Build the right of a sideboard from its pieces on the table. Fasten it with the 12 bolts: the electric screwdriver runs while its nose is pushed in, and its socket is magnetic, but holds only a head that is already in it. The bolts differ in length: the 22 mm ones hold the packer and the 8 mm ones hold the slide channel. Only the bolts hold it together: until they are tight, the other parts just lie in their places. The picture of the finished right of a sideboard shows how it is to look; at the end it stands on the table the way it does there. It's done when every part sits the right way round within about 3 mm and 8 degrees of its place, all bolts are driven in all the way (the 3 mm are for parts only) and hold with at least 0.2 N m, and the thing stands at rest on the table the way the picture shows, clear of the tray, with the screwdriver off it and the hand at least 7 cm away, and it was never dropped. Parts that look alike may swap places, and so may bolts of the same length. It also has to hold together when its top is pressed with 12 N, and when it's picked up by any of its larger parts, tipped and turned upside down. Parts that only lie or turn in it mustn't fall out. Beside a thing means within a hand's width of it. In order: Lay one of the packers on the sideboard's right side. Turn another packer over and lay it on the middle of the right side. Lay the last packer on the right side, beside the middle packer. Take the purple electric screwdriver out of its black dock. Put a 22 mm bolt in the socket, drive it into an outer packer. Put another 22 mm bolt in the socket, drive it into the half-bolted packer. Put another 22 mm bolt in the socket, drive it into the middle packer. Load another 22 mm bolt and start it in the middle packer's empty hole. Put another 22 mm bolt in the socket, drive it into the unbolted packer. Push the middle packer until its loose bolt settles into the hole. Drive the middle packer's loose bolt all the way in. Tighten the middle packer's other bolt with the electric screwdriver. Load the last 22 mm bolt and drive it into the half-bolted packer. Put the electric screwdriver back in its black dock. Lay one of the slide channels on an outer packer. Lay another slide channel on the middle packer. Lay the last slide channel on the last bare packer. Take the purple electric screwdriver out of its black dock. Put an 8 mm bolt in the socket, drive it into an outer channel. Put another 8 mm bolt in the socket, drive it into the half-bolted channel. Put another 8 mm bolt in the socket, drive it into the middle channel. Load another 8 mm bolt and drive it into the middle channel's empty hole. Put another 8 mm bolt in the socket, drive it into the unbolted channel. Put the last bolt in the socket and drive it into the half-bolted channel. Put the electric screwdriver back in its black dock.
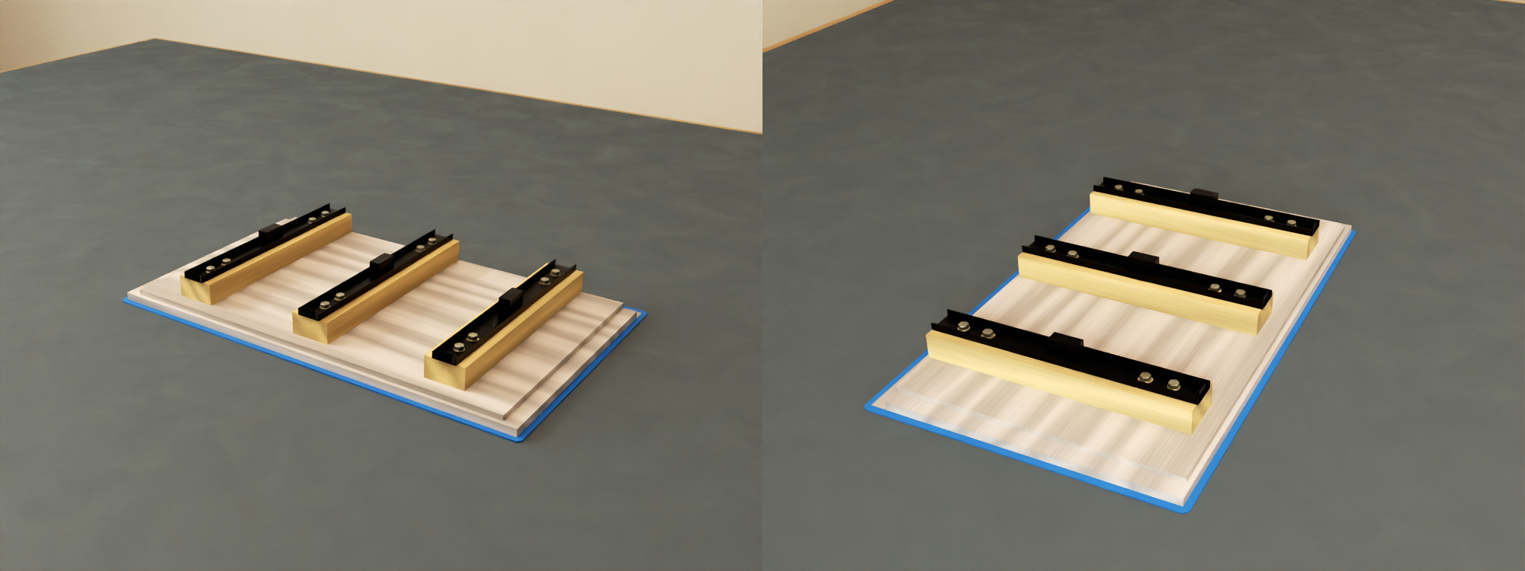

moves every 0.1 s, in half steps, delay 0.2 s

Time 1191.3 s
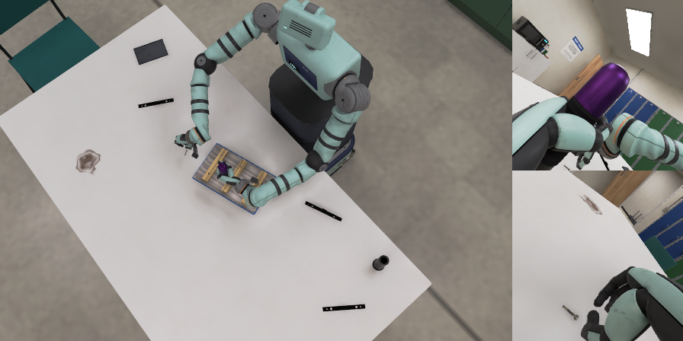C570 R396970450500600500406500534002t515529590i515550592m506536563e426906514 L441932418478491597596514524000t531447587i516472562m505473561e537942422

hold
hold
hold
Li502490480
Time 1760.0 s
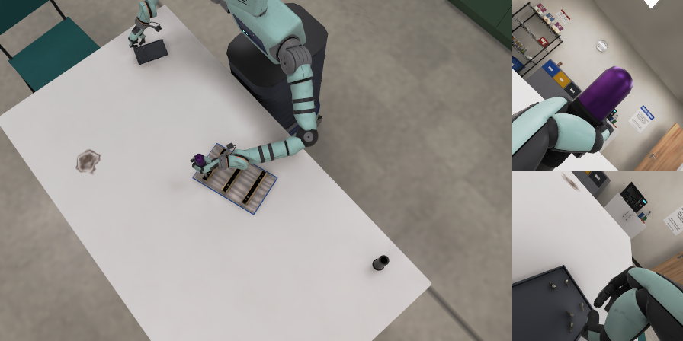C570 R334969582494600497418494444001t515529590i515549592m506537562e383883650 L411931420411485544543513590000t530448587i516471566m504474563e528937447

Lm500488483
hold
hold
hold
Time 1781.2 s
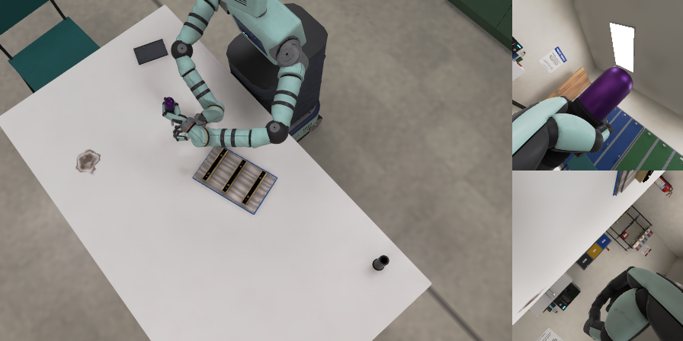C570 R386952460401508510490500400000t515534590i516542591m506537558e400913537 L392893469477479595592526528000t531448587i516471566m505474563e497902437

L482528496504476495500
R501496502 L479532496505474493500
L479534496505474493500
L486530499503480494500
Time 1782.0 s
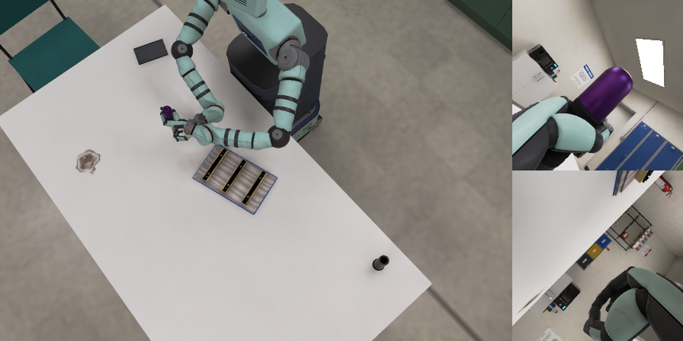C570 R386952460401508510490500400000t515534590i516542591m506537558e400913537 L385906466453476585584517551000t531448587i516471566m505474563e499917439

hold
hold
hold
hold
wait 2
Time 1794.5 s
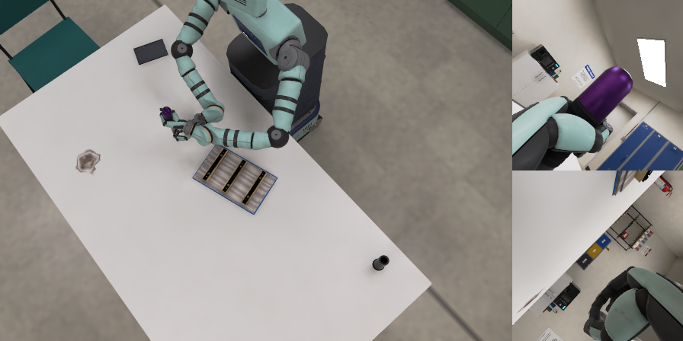C570 R386952460401508510490500400000t515534590i516542591m506537558e400913537 L384908466452476584584517552000t530447587i516471566m505474563e498919440

hold
hold
Rt501502499
Lm500489483
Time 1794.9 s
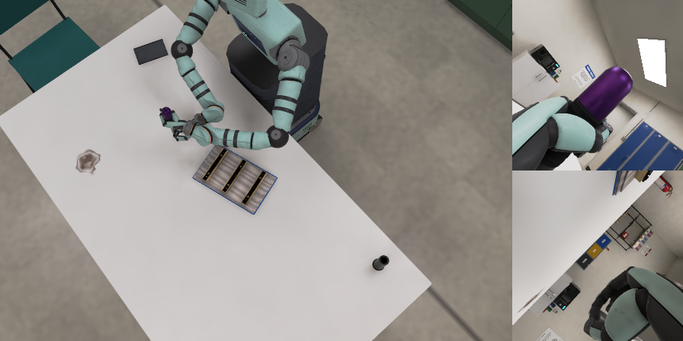C570 R386952460401508510490500400000t515534590i516542591m506537558e400913537 L384909466452476584584517552000t530447587i516471566m505474563e498919440

hold
Lt497489493
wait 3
Lt498489493
hold
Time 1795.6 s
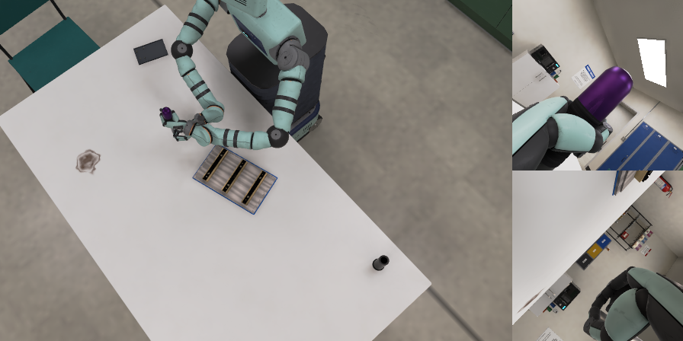C570 R386952460401508510490500400000t515534590i516542591m506537558e400913537 L384909466452476584584517552000t530447587i516471566m505474563e498919440

hold
hold
hold
hold
hold
hold
Rt500502499
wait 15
Lt499489493
hold
Li500492476
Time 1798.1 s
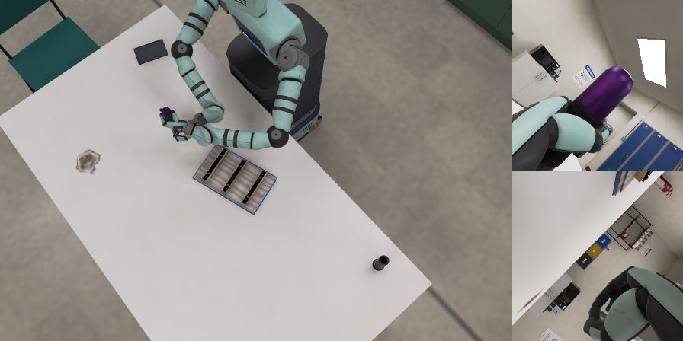C570 R386952460401508510490500400000t515534590i516542591m506537558e400913537 L384909466452476584584517552000t530447587i516471566m505474563e498919440

Lt498489493
hold
hold
hold
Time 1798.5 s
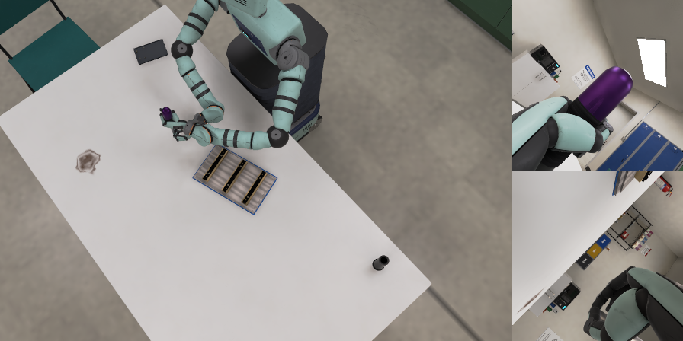C570 R386952460401508510490500400000t515534590i516542591m506537558e400913537 L384909466452476584584517552000t530447587i516471566m505474563e498919440

hold
hold
Li501492476
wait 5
R502498503
Rt500501500
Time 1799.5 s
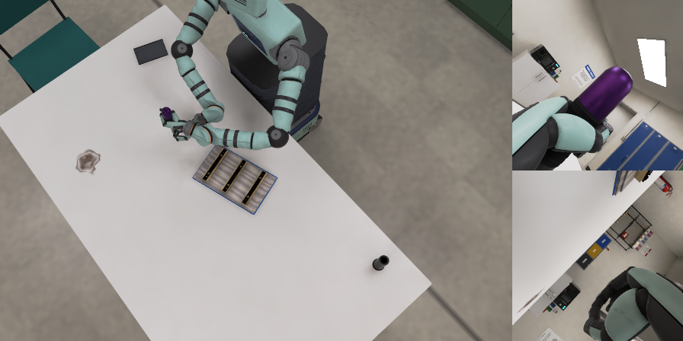C570 R386952460401508510490500400000t515534590i516542591m506537558e400913537 L384909466452476584584517552000t531447587i516471566m505474563e498919440

Rt500499500i500501500
R500496504 Lt497489493
Rt500497500i500502500
Rt500497500i499503500
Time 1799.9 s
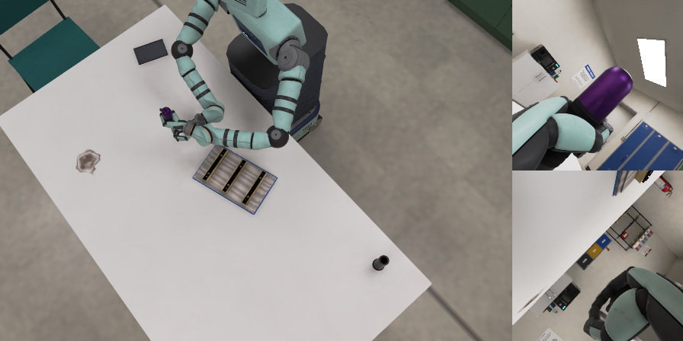C570 R386952460401508510490500400000t515534591i516543591m506537558e400913537 L384909466452476584584517552000t530447587i516471566m505474563e498919440

Rt500495500i499507500m500500501
Rm500500502
Rt500498500
Rm500500502
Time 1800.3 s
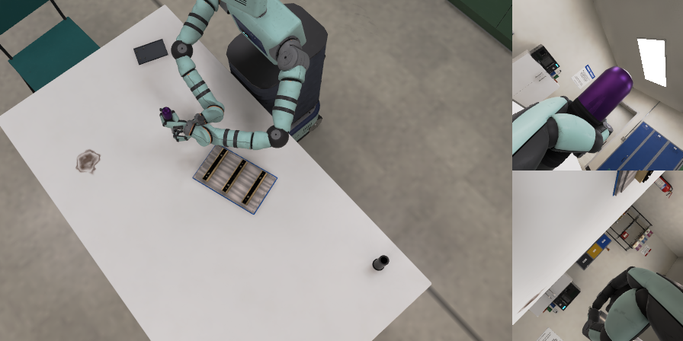C570 R386952460401508510490500400000t515530591i515547591m506537559e400913537 L384908466452476584584517552000t530447587i516471566m505474563e498919440

Rm500500502
L502492503m499488484
L502488503
L500482504
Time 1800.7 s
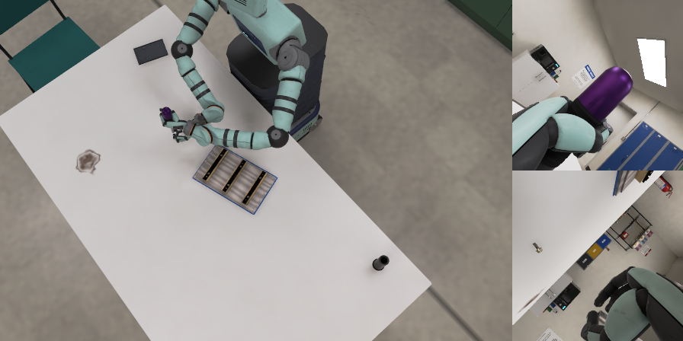C570 R386952460401508510490500400002t515528591i515550591m506536561e400913537 L384908466452476584584517552000t530447587i516471566m505474563e498919440

L500480504
L502482503m500488484
L502484503t498489493
L503488505m501488484
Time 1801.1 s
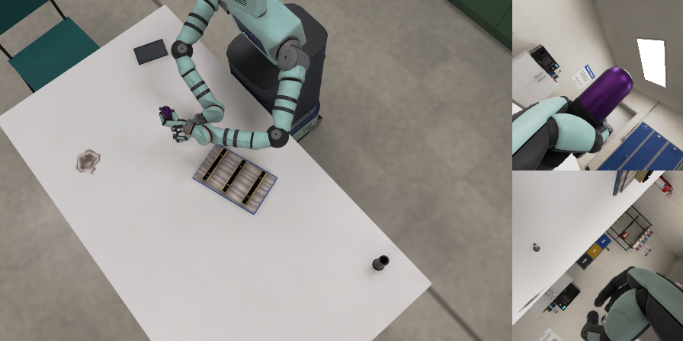C570 R386952460401508510490500400002t515528591i515550591m506536562e400913537 L384906466452476584584517552000t530447587i516471566m504474563e498917439

hold
L500494504
hold
hold
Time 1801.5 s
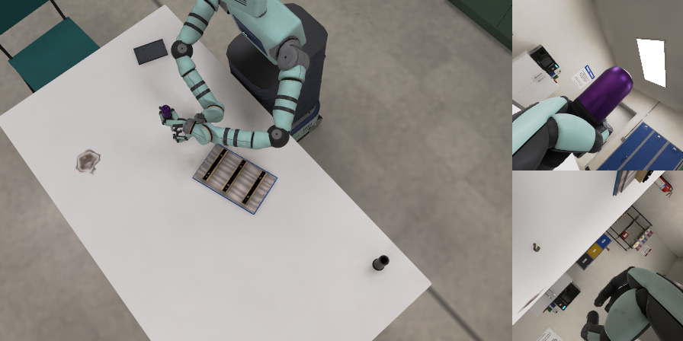C570 R386952460401508510490500400002t515528591i515550591m506536562e400913537 L384905466452476584584517552000t530447587i516471566m505474563e498917439

hold
Lt499489492
hold
hold
Lt498489493
hold
hold
hold
hold
hold
hold
hold
hold
hold
Lm500489483
hold
hold
Lt497489493
hold
hold
hold
hold
hold
hold
hold
Lt498489493
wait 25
Lm500488484
hold
hold
Lt499489493
hold
hold
Lt498489493
hold
hold
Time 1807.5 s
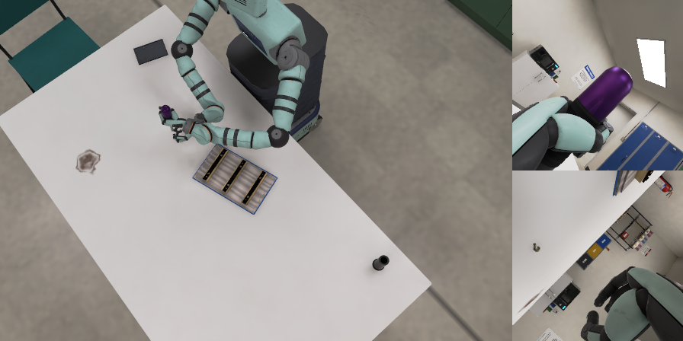C570 R386952460401508510490500400002t515528591i515550591m506536562e400913537 L384904466452476584584517552000t530447587i516471566m504474563e498917439

hold
hold
hold
hold
hold
hold
hold
hold
hold
Lt497489493
hold
hold
hold
hold
hold
hold
hold
hold
Lt498489493
hold
hold
hold
hold
hold
hold
Lm500489483
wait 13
L502488503
L504480502
L510466497
L518450487
L532442471
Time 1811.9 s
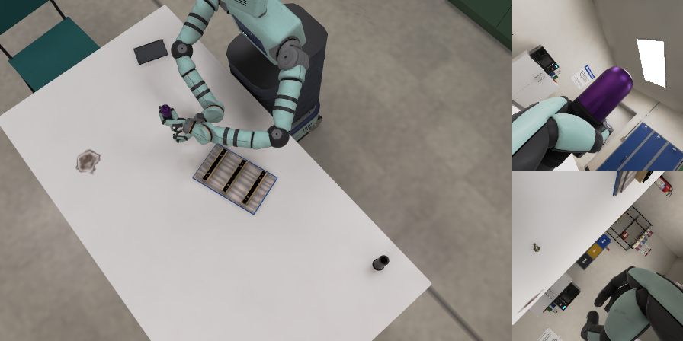C570 R386952460401508510490500400002t515528591i515550591m506536562e400913537 L385902466452476584584517552000t530447587i516471566m504474563e499915439

L543440455
L550436446
L552432445m501488484
L550432446t499489493
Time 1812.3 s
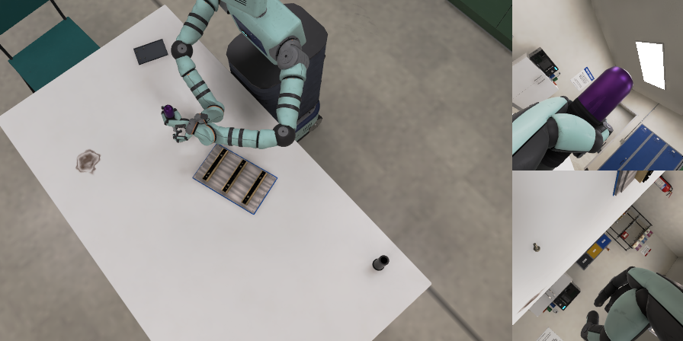C570 R386952460401508510490500400002t515528591i515550591m506536562e400913537 L392890457452476584584517552000t530447587i516471566m504474563e508902435

L550434446
L545442454
L533454465
L519468480
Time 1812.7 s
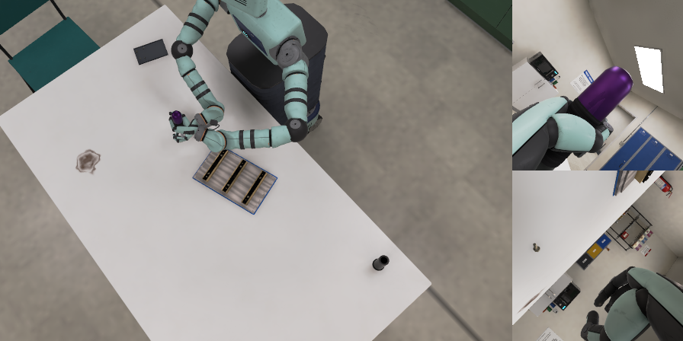C570 R386952460401508510490500400002t515528591i515550591m506536562e400913537 L402878445452476584584517552000t531447587i516471566m505474563e516892435

hold
Lt498489493
Lm500488483
hold
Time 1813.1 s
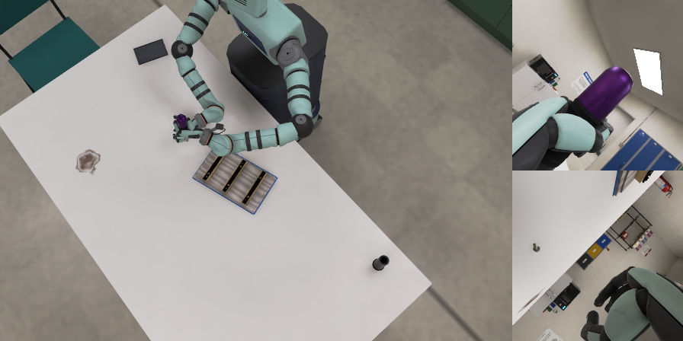C570 R386952460401508510490500400002t515528591i515550591m506536562e400913537 L407872439452476584584517552000t531447587i516471566m505474563e519887436

hold
Lt497489493i500492476
hold
Lm499488484
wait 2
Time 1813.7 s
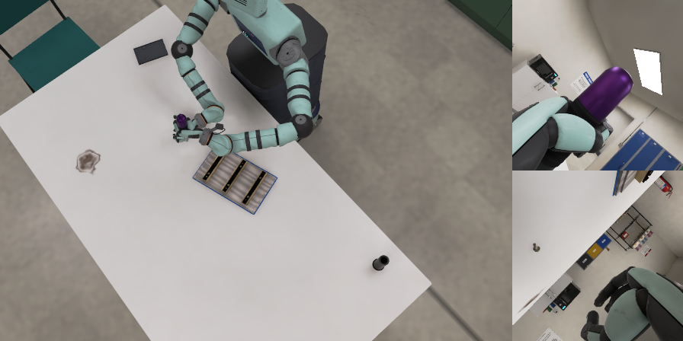C570 R386952460401508510490500400002t515528591i515550591m506536562e400913537 L407872439452476584584517552000t530448587i516471566m504474563e519887436

hold
Lt498489492i501492476
hold
Lm501489483
hold
hold
hold
hold
hold
hold
hold
hold
hold
hold
hold
hold
hold
Li501492476
Lm500488484
hold
hold
hold
hold
hold
hold
Lt499490494
hold
hold
Lt498489493
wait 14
Lt497489493
hold
hold
hold
hold
hold
hold
hold
Lt498489493
Lm499489483
hold
hold
hold
hold
Lm500488484
Re507488492
Re515464482 Lm501488484
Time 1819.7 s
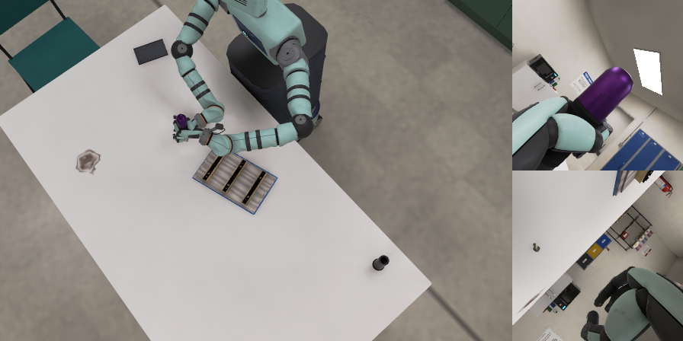C570 R386952460401508510490500400002t515528591i515550591m506536562e400913537 L407872439452476584584517552000t530447587i516471566m504474563e519887436

R502496503e526448476
Re534446474
Re541448475
Re545452474
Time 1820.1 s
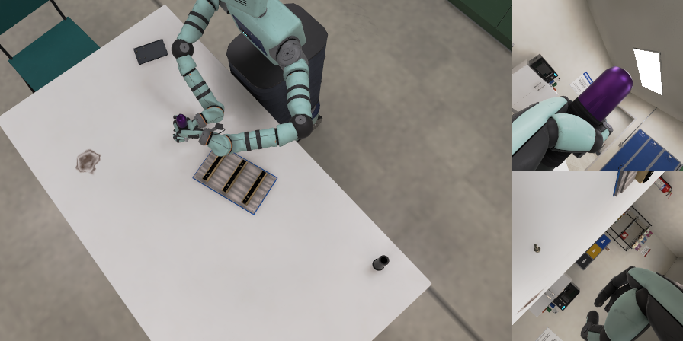C570 R386952460401508509491500400002t515528591i515550591m506536562e404903532 L407872439452476584584517552000t530447587i516471566m505474563e519887436

Re534470483
hold
R499494503
hold
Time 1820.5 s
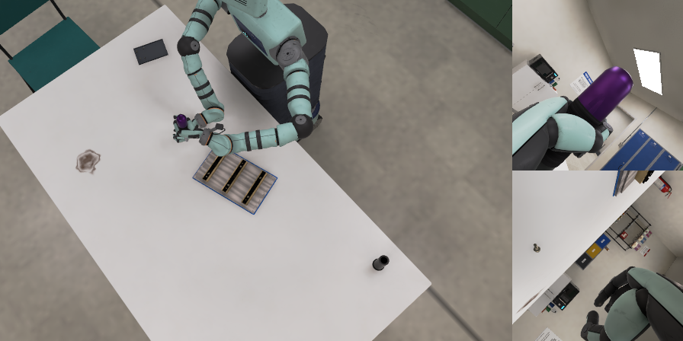C570 R386952460401508509491500400002t515528591i515550591m506536562e411895529 L407872439452476584584517552000t530447587i516471566m505474563e519887436

hold
hold
hold
hold
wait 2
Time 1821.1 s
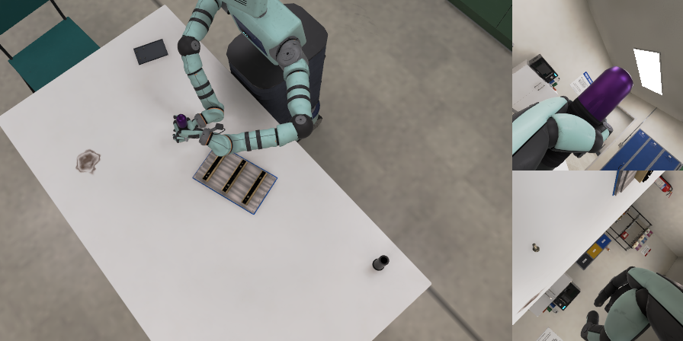C570 R386952459401508510490500400002t515528591i515550591m506536562e411895529 L407872439452476584584517552000t530447587i516471566m505474563e519887436

Li500492476
hold
hold
hold
hold
Li501492476m500489483
Lt499489493
hold
hold
hold
Lt498489493
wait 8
Lt497489493
hold
hold
hold
R503496505
R523496503e502516499 Lm499488484
R544496500e503530501
R542478501e497522502
R529456502
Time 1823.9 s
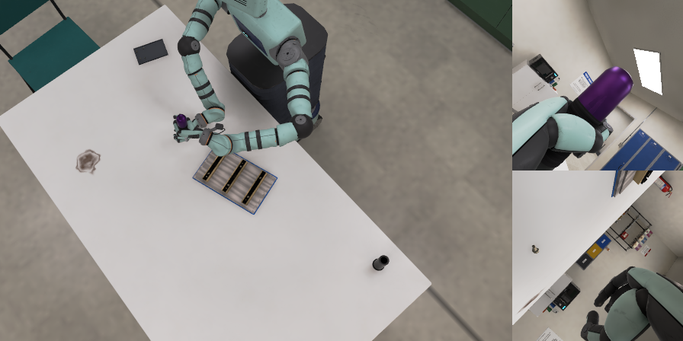C570 R388952459401508510490500400002t515528591i515550591m506536562e411896529 L407872439452476584584517552000t530447587i516471566m504474563e519887436

R515464503 Lm500488484
R505482504
Lm501488484
hold
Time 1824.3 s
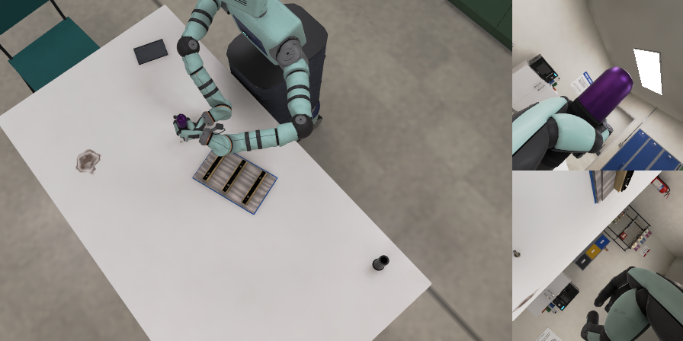C570 R395946459401509510490500400002t515528591i515550591m506536562e410896529 L407872439452476584584517552000t530447587i516471566m504474563e519887436

hold
hold
hold
hold
Lt498489493
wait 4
R502498503499500498500
R513504502495502482500
R538518499482508448500e498500501
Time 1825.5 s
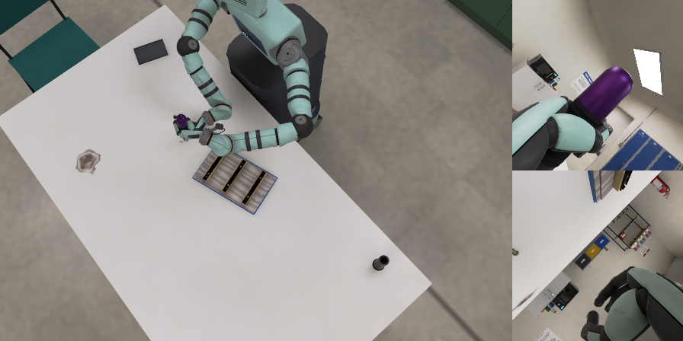C570 R395946459401508510490500400002t515528591i515550591m506536562e410896529 L407872439452476584584517552000t530447587i516471566m505474563e519887436

R578530495467518406500e497496502 Lt499489492
R619522488457526375500e493494504
R646492482455534364500e489492504
R648462481462536372500 Lt498489493
